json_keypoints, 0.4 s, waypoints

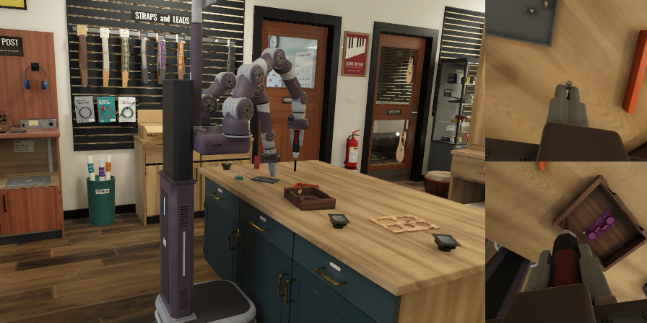R 460 -48 279, 0 0 -100, 70 -71 0, 31. L 463 173 71, 20 -1 -98, 57 -81 12, 2. Base. Camera -629 -1669 554, 43 88 -19, 90 -43 3
{"right": {"points": [459.7, -48.8, 399.3, 441.6, -30.1, 279.4, 477.6, -66.8, 279.2]}, "left": {"points": [439.2, 174.4, 188.6, 469.7, 164.4, 72.5, 457.0, 182.6, 69.7]}, "base": [0.0, 0.0, 0.000]}

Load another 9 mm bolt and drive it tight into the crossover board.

{"right": {"points": [459.4, -48.2, 399.4, 452.1, -40.6, 279.4, 466.5, -55.0, 279.3]}, "left": {"points": [401.0, 115.2, 187.2, 462.1, 90.4, 86.2, 458.6, 114.7, 81.2]}}
